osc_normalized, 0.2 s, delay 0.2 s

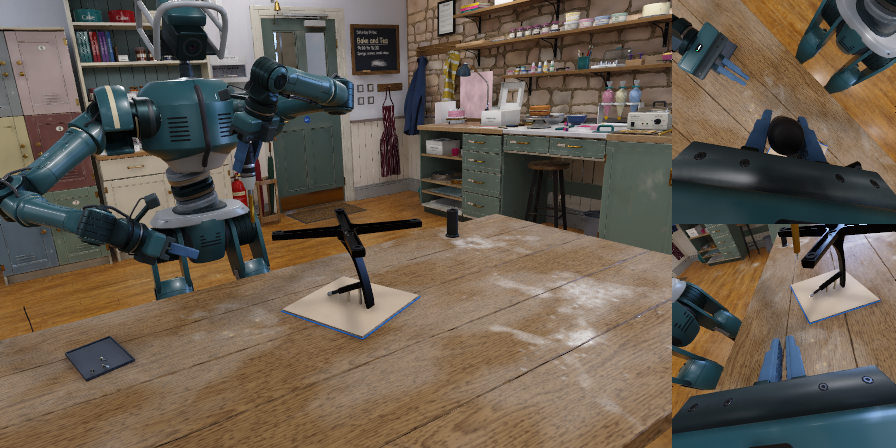R 423 -141 189, -20 84 -51, 97 23 -1, 7. L 430 4 369, -37 -24 -90, -54 84 -1, 34. Base. Camera 1445 -339 515, -84 47 -27, 50 86 -6

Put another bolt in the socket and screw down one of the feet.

[0.026, -0.085, -0.050, -0.189, 0.024, -0.360, 0.84, 0.030, 0.075, -0.038, -0.002, -0.006, 0.107, 1.00, 0.000, 0.000, 0.000]
